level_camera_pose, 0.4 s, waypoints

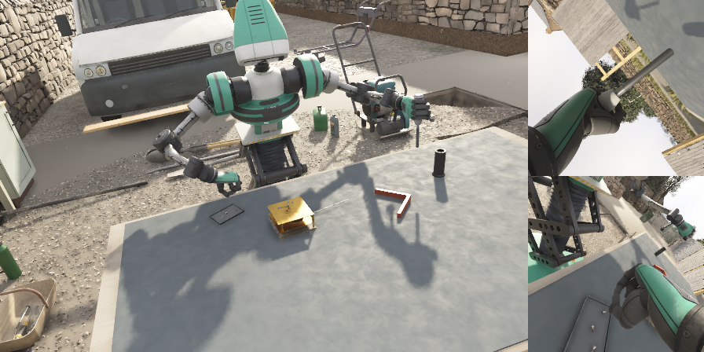R -219 737 1242, 15 99 5, 82 -15 55, 0, tips 18 40 105, 19 53 107, 6 45 63, -10 43 56, -22 42 51. L 550 529 1287, 88 0 -47, 47 -1 88, 0, tips 35 -65 102, 20 -37 68, 5 -37 68, -9 -32 64, -21 -31 62. Base. Camera 1563, -7 47 88, 99 14 0
R445684561515599505582485555000t500500500i500500500m500500500r500500500l500500500 L638632572588500453547499588000t500500500i500500500m500500500r500500500l500500500 B500500500

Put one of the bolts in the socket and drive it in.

R463671563545584471572485568000t500504498i501496498m500499500l501499501 L597630567574500432568499574000t499493495i501494488m500494488r499492487l499491483
